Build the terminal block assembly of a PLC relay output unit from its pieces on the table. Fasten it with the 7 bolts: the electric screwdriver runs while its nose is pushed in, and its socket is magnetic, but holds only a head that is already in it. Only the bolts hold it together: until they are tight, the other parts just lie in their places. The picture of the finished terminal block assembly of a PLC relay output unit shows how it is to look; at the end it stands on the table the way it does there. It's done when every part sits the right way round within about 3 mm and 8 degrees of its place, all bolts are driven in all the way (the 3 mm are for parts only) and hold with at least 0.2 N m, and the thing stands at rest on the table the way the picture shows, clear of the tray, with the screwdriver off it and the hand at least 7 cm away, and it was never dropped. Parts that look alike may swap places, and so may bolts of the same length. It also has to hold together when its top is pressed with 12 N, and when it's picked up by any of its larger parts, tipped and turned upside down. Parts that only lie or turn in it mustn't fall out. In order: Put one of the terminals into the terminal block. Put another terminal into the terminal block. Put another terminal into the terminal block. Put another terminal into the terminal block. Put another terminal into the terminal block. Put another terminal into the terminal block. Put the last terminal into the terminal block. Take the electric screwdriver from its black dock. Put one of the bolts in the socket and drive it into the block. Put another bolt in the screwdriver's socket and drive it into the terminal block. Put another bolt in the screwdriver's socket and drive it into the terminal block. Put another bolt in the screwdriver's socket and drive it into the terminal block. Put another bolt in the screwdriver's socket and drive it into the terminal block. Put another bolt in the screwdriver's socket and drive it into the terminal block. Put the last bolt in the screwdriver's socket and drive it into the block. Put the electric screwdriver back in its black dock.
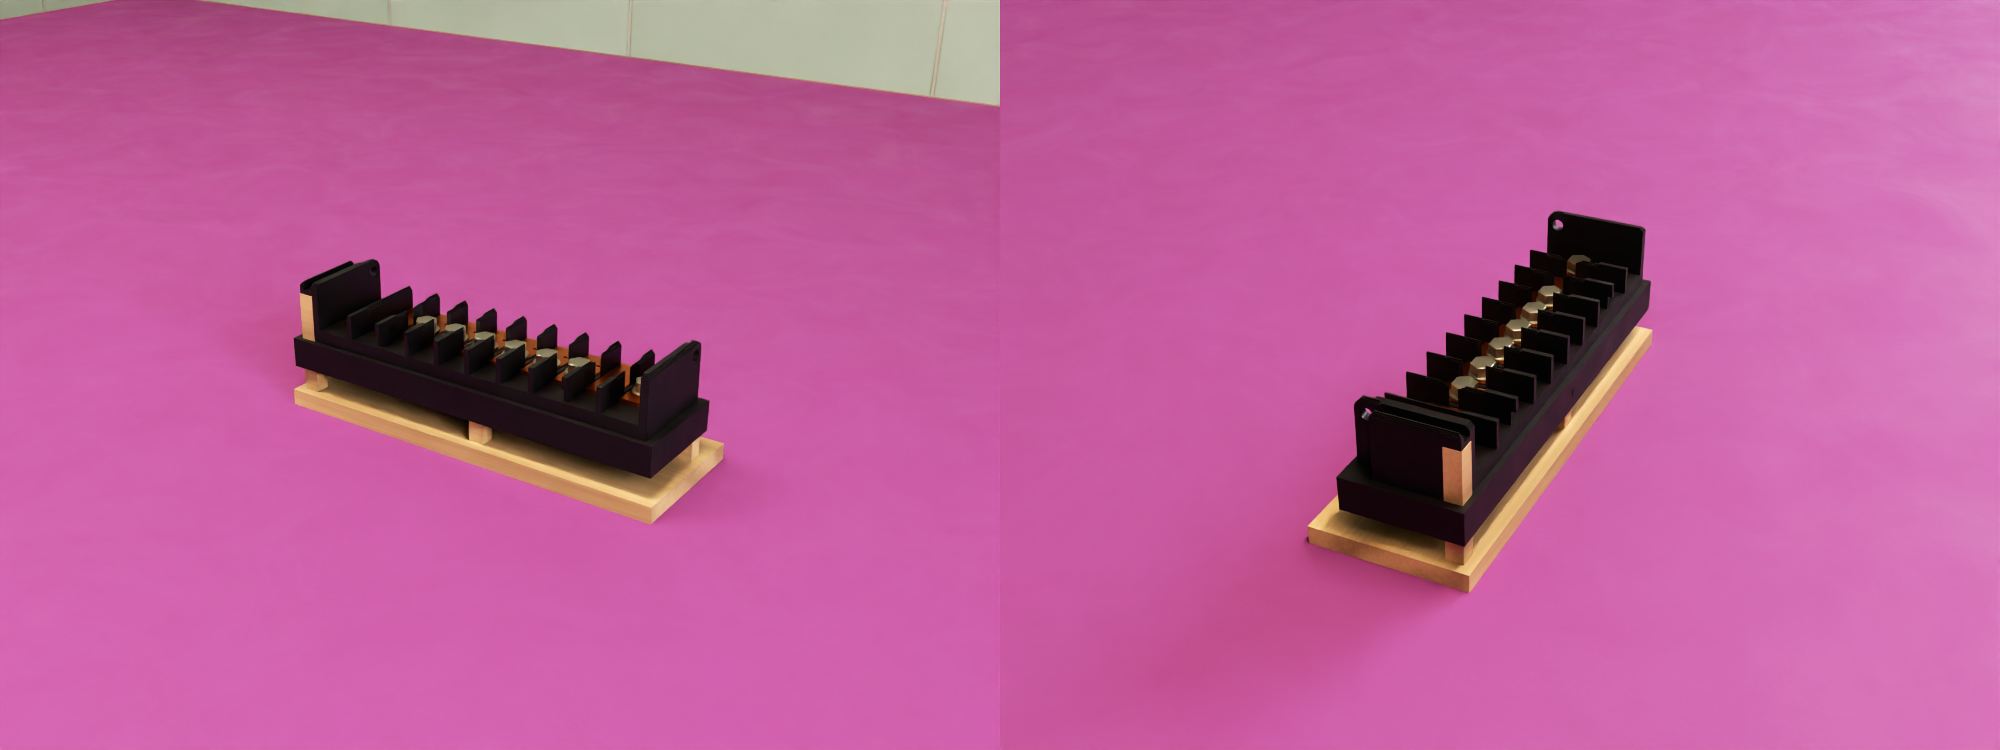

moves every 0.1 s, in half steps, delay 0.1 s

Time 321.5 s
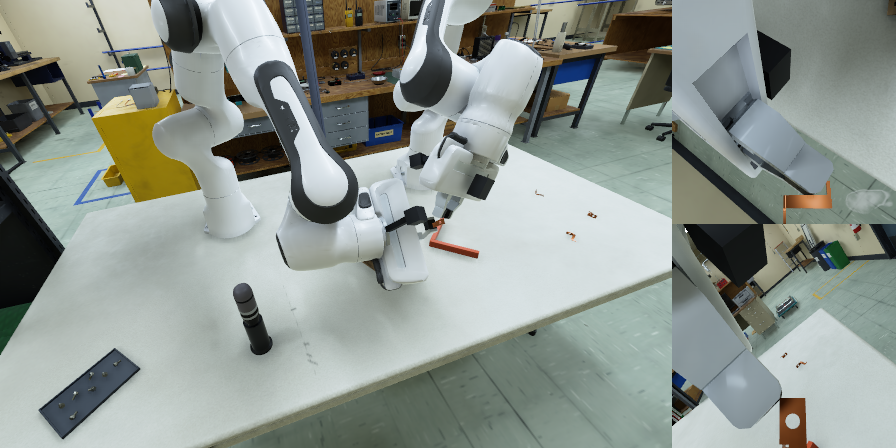C536 R542592372597505525516563424000e442505428 L544583369460586469566550555015e573491490

R496506505498498504500 L517470513
R490512511493494511500 L526458519502500499503
R484518517489490516500 L548472529501498494500
R480524522485486521500 L570506541501496490496
R476532526482484525500 L584536549502494487500
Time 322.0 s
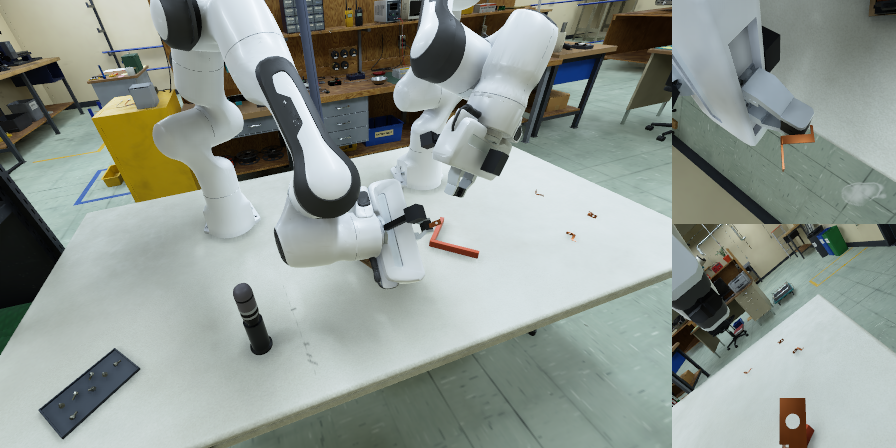C536 R540595375594515529515559421000e442504430 L552577374463588469567548556018e571488500

R474532526481482526500e501490521 L586546548502494485500
R473534528481480526500 L586550548501494483500
R473534528478480525500 L583550550501494483500
R473534528477480524500 L583552550501492483500
R473534528477478524500 L584552549501494483500
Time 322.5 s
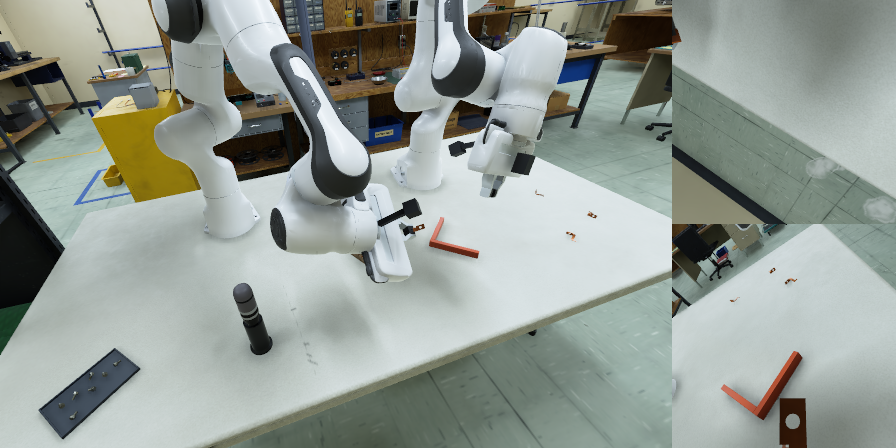C536 R532604382582542539517547413000e441501435 L575589388477592468570538560013e572487505

R473536528477478524500 L584552549501494483500
R474534526476478522500 L585554551503492482500
R474532526475478520500 L583554550503494482500
R474532526475478520500 L584552549501494483500
R475534527477476519500 L583550547501494486500
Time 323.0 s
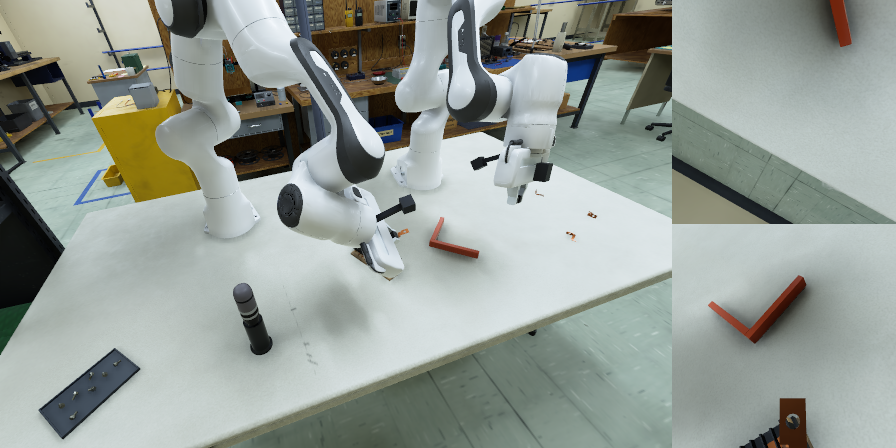C536 R525613389564565541527531409000e441499439 L598603401493595469572527565013e575487504

R475534527476476517500 L584550549501492483500
R472534527474476516500 L583552550501492483500
R474532526473476514500 L583552550501494483500
R474534526475474513500 L583552550501494483500
R475534527475474513500 L584552549499494484500
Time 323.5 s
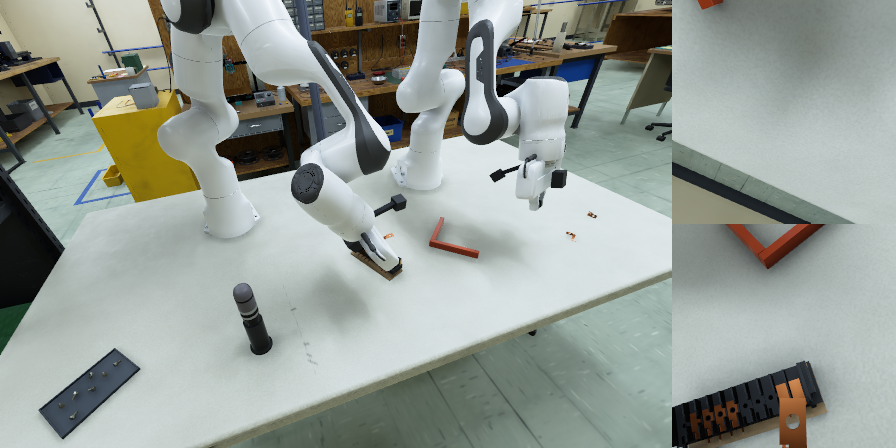C536 R517623397542583535546514412000e442498443 L622617415510595470571514569013e584489497

R475532525474474511500 L583554550499494484500
R476530526476474510500 L585552551501492483500
R478532521479478508500 L584550549501492483500
R484534517484482508500 L583550547499494484500
R490534511490490506500 L575550541501494486500
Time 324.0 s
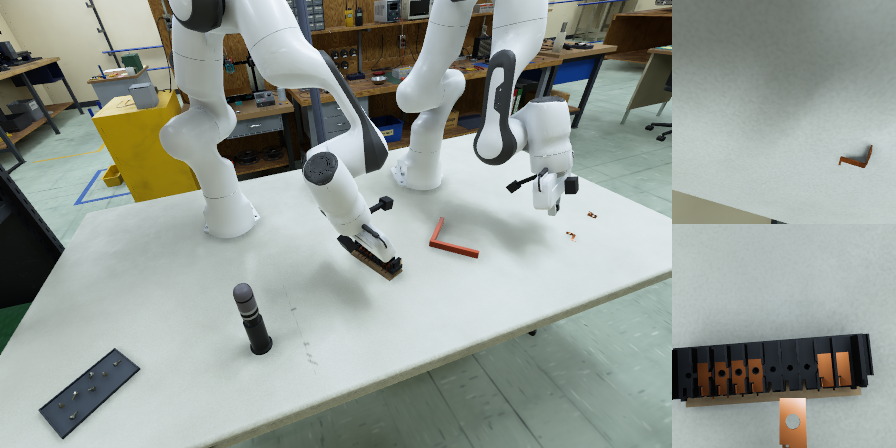C536 R511632402529592525564501423000e444499446 L645631428525592471568504573013e597497486

R495534508495496503500 L564546531500494488500
R497530502 L544542515499498491500
R500526500 L528540499500498496500
R502514499 L512528493
hold
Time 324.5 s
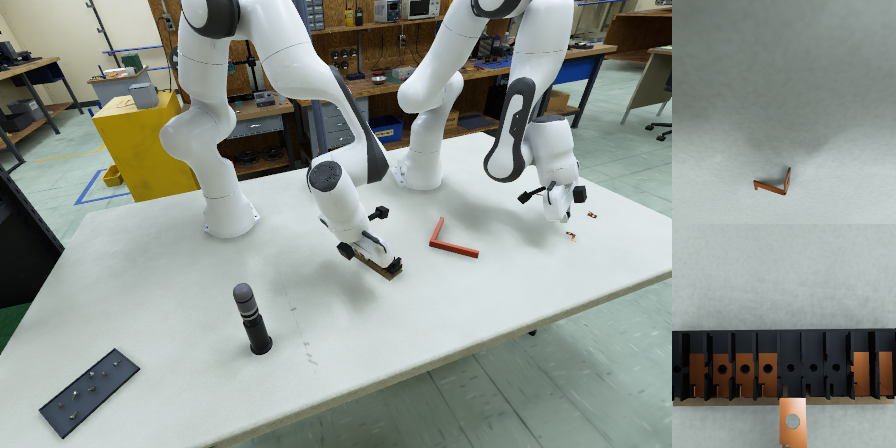C536 R511639403527593523565500424000e449502445 L655642432531591472566500575013e607506478

L500500500
hold
L499500498
hold
hold
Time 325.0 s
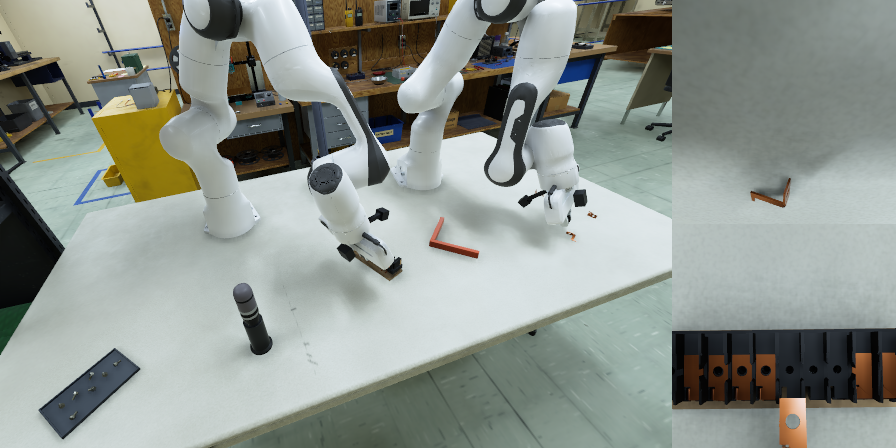C536 R511639403527593523565500424000e449502445 L655642431532591472566500575013e607506478

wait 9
R500502500
R500508500498498501500e509506506
R501510502
R502512503499500503500
R502512499498500504500
R501512502
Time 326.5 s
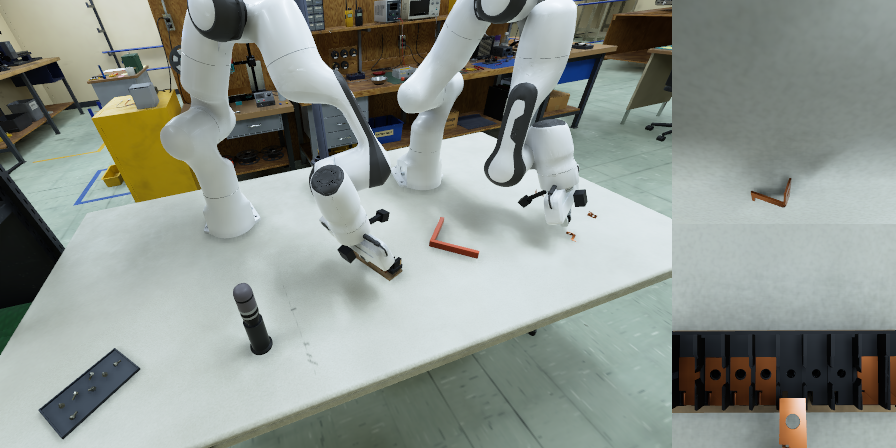C536 R511641403525594523565501424000e451504446 L655642431532591472566500575013e607506478

R503510501
R503512501
R501512502502500499500
R502510503506500494500
R504510502510500486500
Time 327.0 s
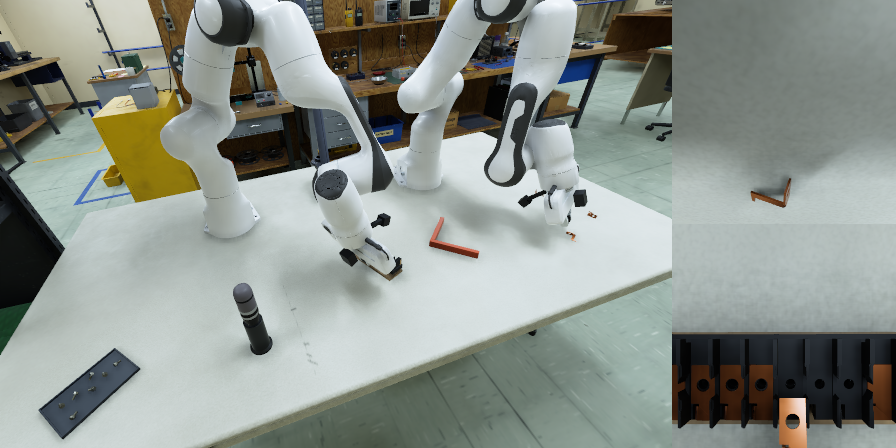C536 R511644404525594523566501425000e453506445 L655642431532591472566500575013e607506478

R504510502515500482500
R504510502516502481500
R505508504517502482500
R505508504517500482500
R505504504512500485500
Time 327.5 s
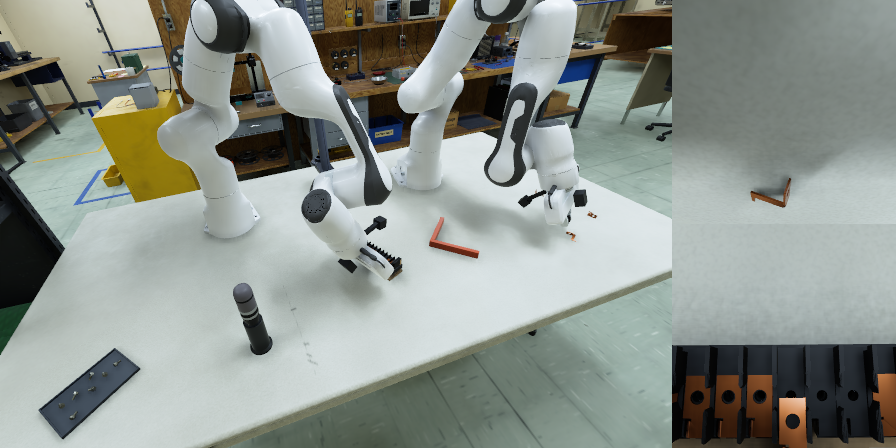C536 R513647405541584536565500424000e453508438 L655642431532591472566500575013e607506478

R502502503506500491500
hold
R498502501502500499500
hold
hold
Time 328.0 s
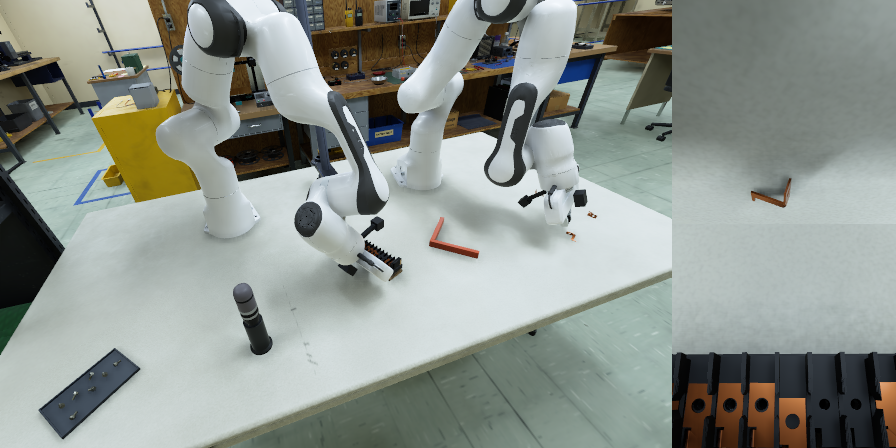C536 R513647406545581539565500424000e453509436 L655642431532591472566500575013e607506478

R500500500
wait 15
R501500502
R501500502500500500514
R501500502500500500508
hold
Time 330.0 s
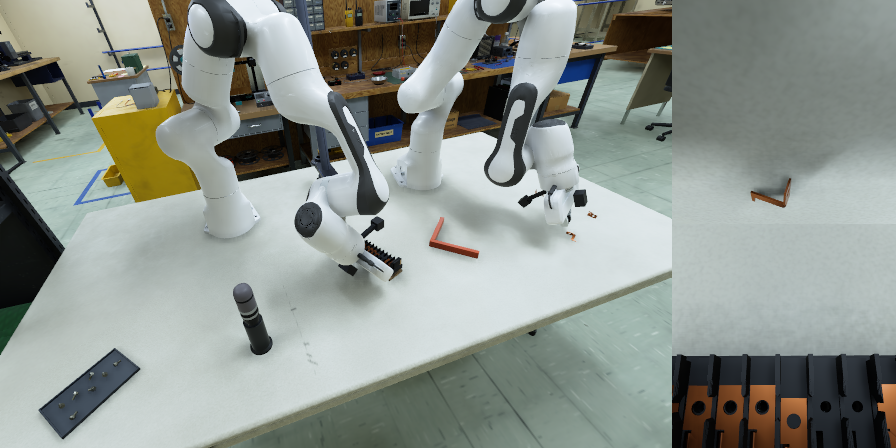C536 R513647406545581539565500424009e453509436 L655642431532591472566500575013e607506478

hold
R499500498
R493496493499500503500
R488492488495500508500
R491492489484500519500
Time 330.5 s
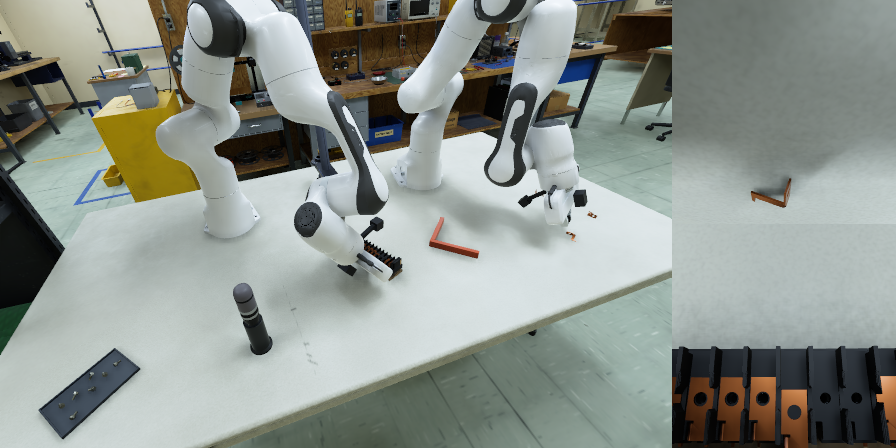C536 R512646404543582538565501424006e452508437 L655642431532591472566500575013e607506478

R497494495472500531500
R501492497465498538500
R500490496462498542500 L500500500
R502490499466500537500e521502569
R502492499471500529500
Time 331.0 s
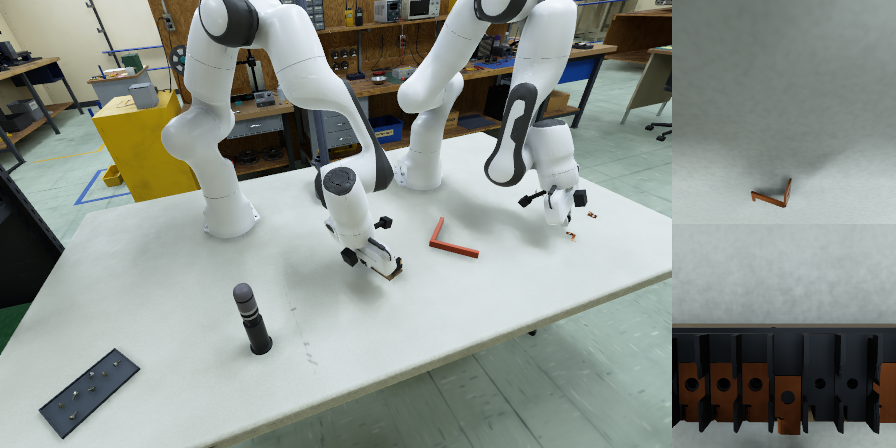C536 R511644403513598513565501424006e455506450 L655642431532591472566500575013e607506478

R502496499479498520500
R502496499486498511494
R500498500491500505500
hold
hold
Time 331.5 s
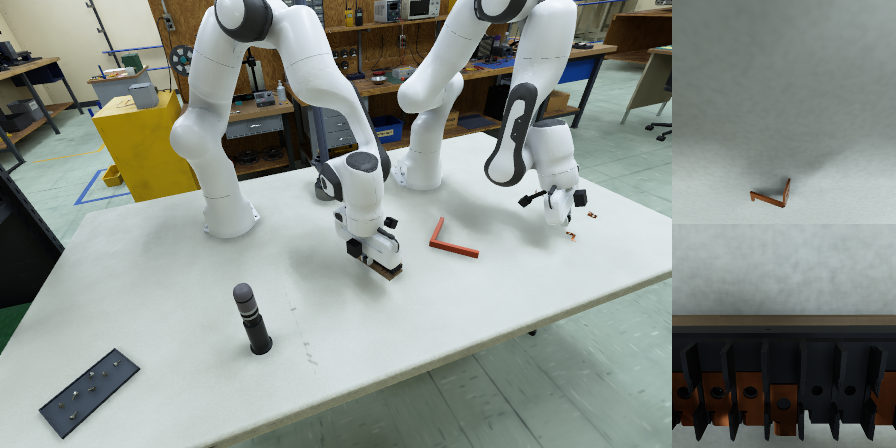C536 R511643403502600501566499425000e457507458 L655642432532591472566500575013e607506478

hold
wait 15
R506500506502500499500
R512502512
R512502512
R507500507
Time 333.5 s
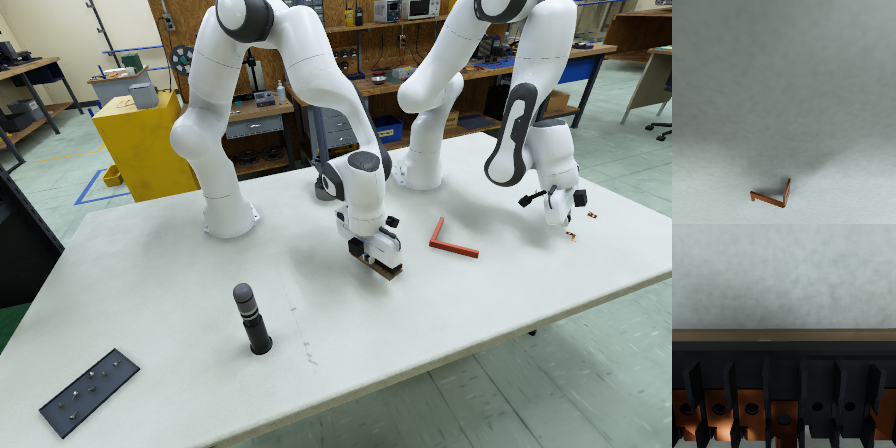C536 R513643405503600502566500425000e458508458 L655642431532591472566500575013e607506478

R505500504
R505500504
hold
R500498500
R494492494
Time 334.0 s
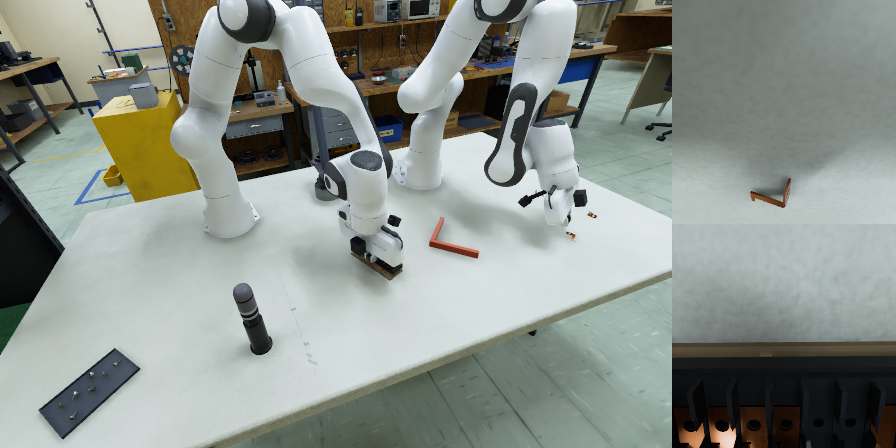C536 R514643405503600502566500425000e458508458 L655642431532591472566500575013e607506478

R488488488
R489492490
R495496496
hold
hold
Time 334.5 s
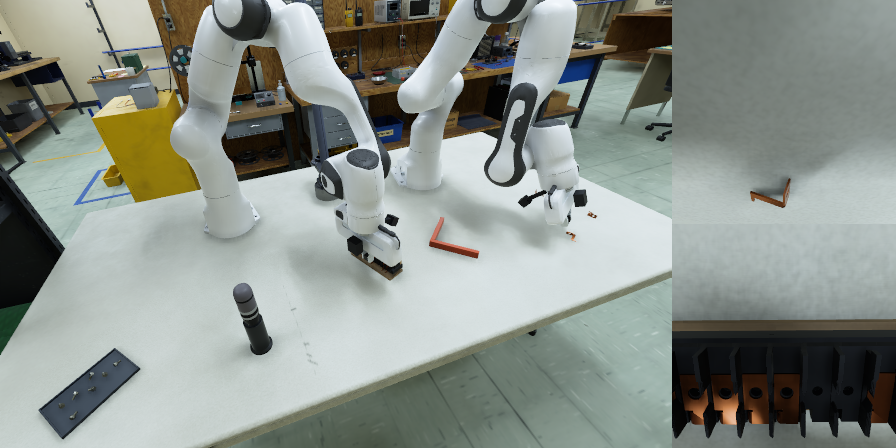C536 R512642404503600502566500425000e456506458 L655642431532591472566500575013e607506478

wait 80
L503504498
L509516495500502500500
L512526493501504502500
L510526494
L507518493
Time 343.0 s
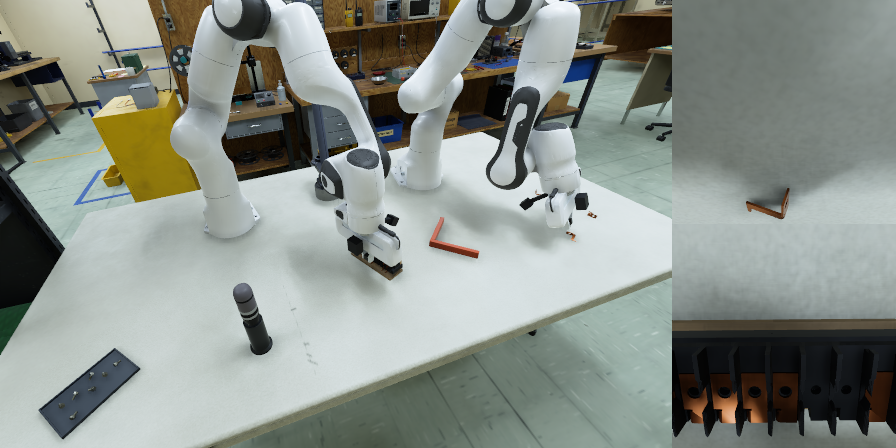C536 R512642404503600502566500425000e456506458 L657645430531591472567500574013e610510476

L505514497
L503510498
L502508499
hold
L502502499
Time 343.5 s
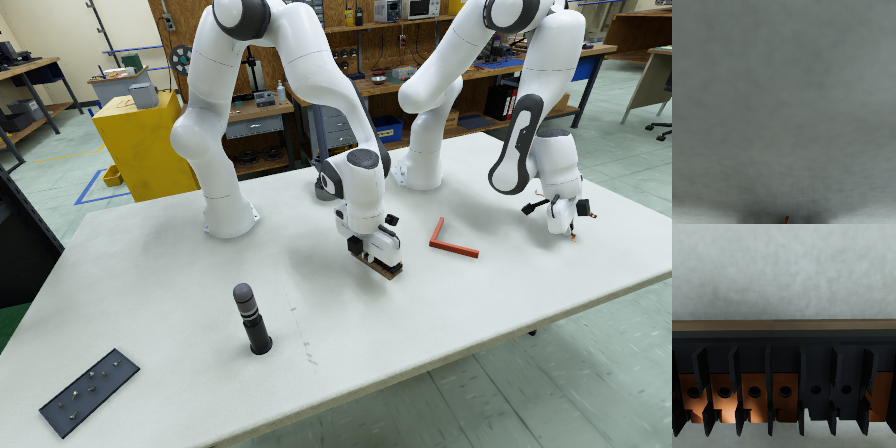C536 R512642404503600502566500425000e456506458 L658649429530591472568500574013e612512474

L502502499500500500487
L500502500
hold
hold
hold
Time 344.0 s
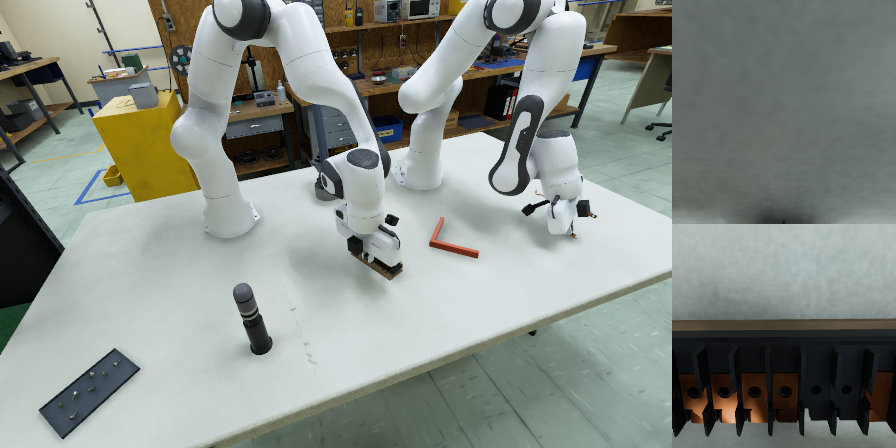C536 R512642404503600502566500425000e456506458 L658649429530591472567500574001e612512474

hold
hold
hold
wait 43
R500486500 L500482500
R500468500500500500514 L499460498
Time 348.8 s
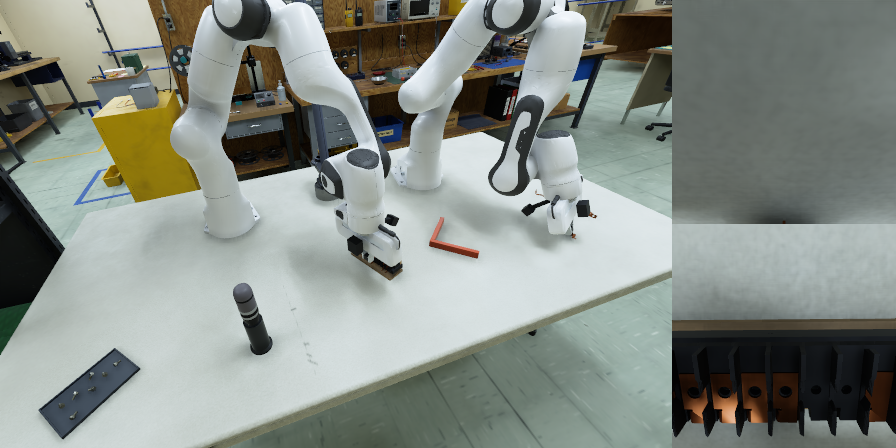C536 R512641404503600502566500425000e456506458 L658648430530591472567500574001e612511475

R504448500506504494512 L491442496502506499500
R510438501516512488500 L478440495504516500500
R517440497525520480500 L456442490508532498500
R522454498532522476500 L434448484511546495500
R524462497535524474500 L420452481513556494500
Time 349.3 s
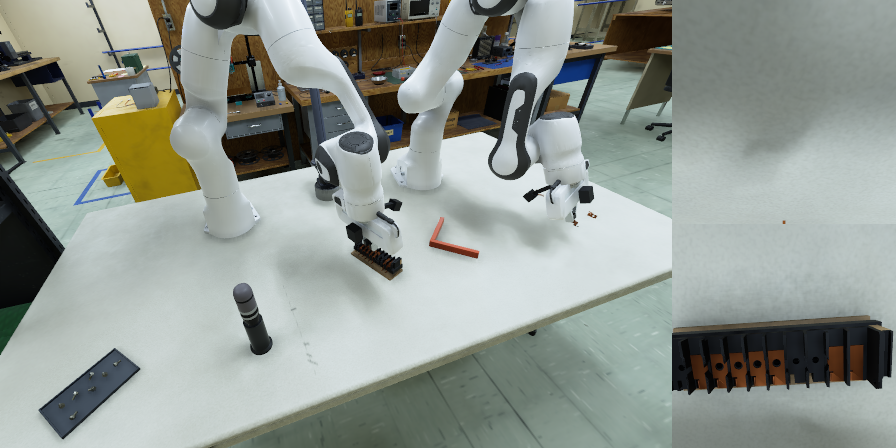C536 R515627403517597517556504417012e445498454 L649633427526592470582495557001e600499484

R525464499537524472500 L419454479516558495500
R524462497538524474500 L418456478516558495500
R525462494542524477500 L418456478513558494500
R525462494543522478500 L417456480512560493500
R523462495543520478500 L418456478512560493500
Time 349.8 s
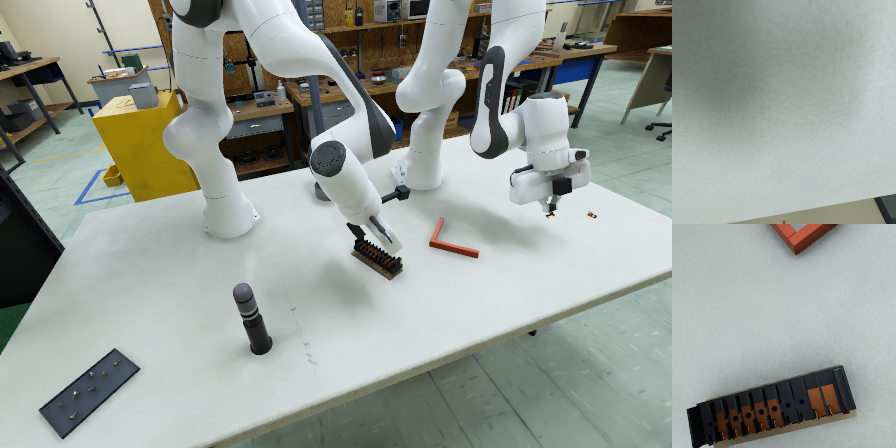C536 R521618403541582539541522412012e441497447 L630622422517594470598486511001e587490497

R524460497543518478500 L416456479514558492500
R525462494546518479500 L415456480512558493500
R525462494548516482500 L417454480512558493500
R522462494548514482500 L415456480512560493500
R523460495548512482500 L417454480511558491500e452494544
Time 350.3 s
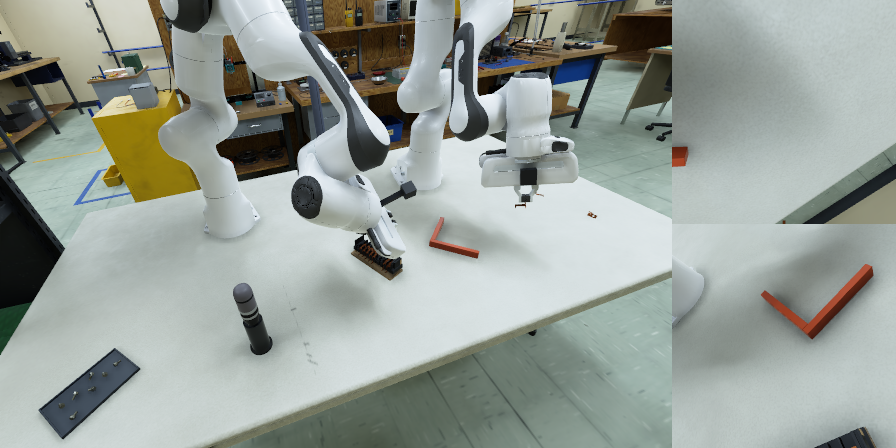C536 R528608402561553559533550420012e442500440 L608610417509596474587480455001e573486509

R523462495549510484500 L417452480511558491500
R523462495549508484500e522526470 L417452480511558491500
R522462494549508484500 L417452480511558491500
R521462492552506485500 L417452480510558489500
R521462492552502485500 L417454480508558490500
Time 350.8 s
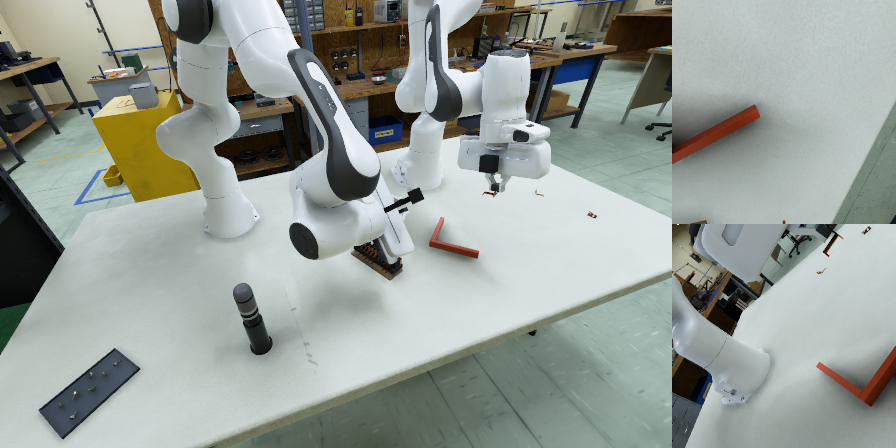C536 R534597401571516568536575445012e446505432 L586598412506598480548480415001e564486519

R521464496549500484500 L416454479509558492500
R524464501545500486500 L415454477511558491500
R530470510534500491500 L418454478508558490500
R537478522519500493500 L424458479508554490500
R536486527510500496500 L438466484507544493500
